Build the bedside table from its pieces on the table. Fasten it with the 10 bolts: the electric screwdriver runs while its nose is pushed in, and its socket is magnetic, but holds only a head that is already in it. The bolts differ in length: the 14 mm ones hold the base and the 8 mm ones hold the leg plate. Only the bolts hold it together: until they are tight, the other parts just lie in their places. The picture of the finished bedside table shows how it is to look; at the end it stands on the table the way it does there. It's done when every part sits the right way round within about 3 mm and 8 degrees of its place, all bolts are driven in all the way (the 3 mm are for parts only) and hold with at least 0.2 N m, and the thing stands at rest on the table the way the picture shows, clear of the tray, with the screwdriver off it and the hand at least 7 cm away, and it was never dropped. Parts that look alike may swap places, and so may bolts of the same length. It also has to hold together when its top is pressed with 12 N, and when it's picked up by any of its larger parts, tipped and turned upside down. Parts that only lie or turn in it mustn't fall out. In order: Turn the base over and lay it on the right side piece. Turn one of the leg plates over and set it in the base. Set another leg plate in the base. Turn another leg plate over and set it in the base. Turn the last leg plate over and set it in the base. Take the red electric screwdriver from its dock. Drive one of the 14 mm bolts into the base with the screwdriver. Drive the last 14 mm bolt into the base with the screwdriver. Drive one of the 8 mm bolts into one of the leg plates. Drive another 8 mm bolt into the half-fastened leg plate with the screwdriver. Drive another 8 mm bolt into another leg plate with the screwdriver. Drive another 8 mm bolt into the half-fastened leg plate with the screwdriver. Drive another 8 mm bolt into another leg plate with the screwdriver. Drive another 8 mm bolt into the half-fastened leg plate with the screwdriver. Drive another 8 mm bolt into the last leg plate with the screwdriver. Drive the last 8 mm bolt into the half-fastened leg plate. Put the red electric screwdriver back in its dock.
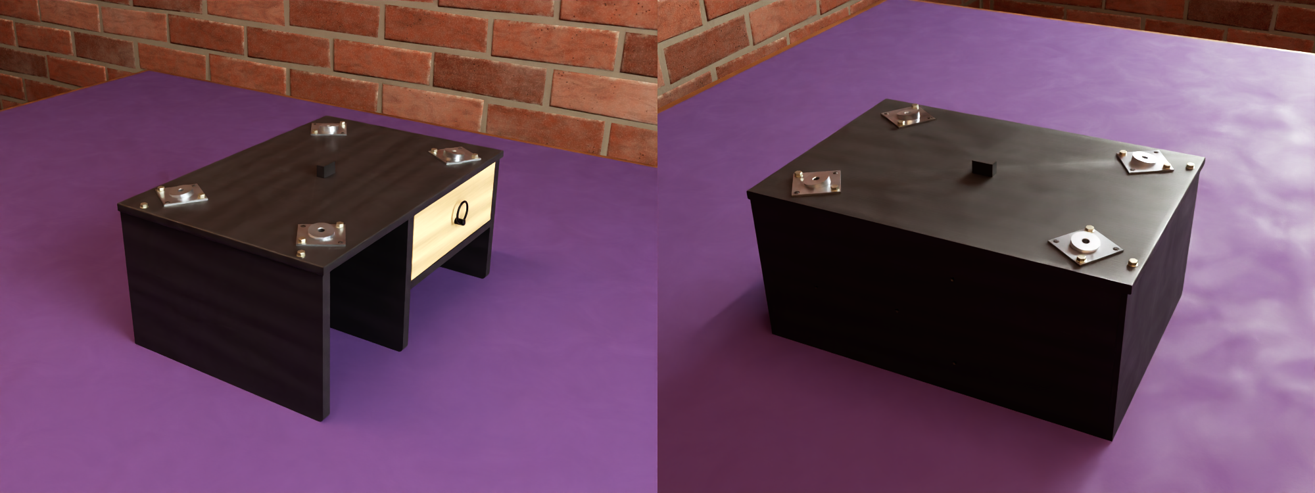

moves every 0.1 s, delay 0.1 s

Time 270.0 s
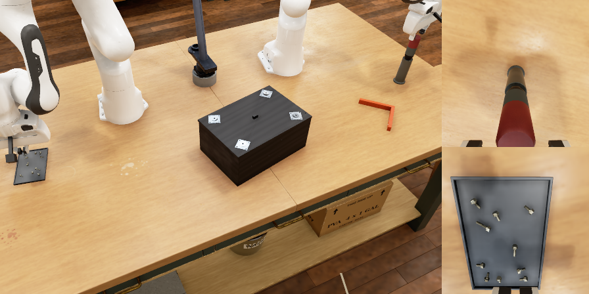C546 R338738477499600505403500477007e380593520 L687701593500600500423501436055e591587614

L500515500
L500503500
hold
hold
hold
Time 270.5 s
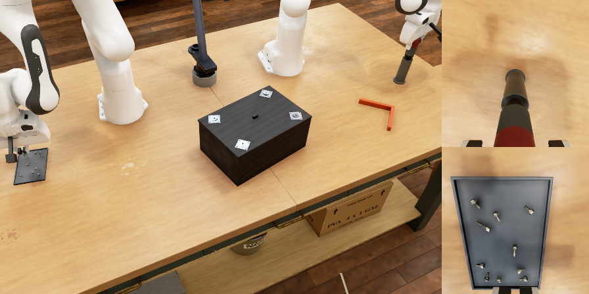C546 R338738477499600505403500477007e380593520 L687707593501600500423501436055e593588613

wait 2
L500500500500500500460
L500500500500500500460
L500500500500500500460
L500500500500500500463
hold
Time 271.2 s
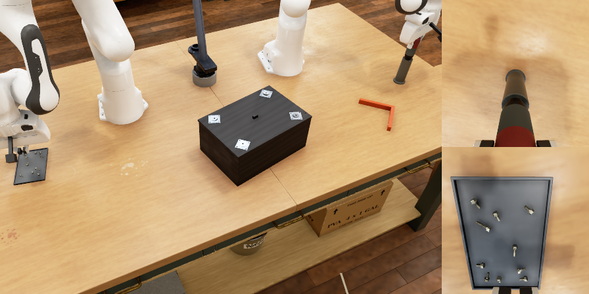C546 R338738477499600505403500477007e380593520 L687707593501600500423501436035e593588613

hold
hold
hold
hold
hold
hold
hold
hold
hold
hold
hold
hold
hold
hold
hold
hold
hold
hold
hold
hold
hold
hold
hold
hold
hold
hold
hold
hold
hold
hold
hold
hold
hold
hold
L500500500
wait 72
R500503499
R500513498500501500500
R501524498500502500500
R502526498500502500500
R501516499
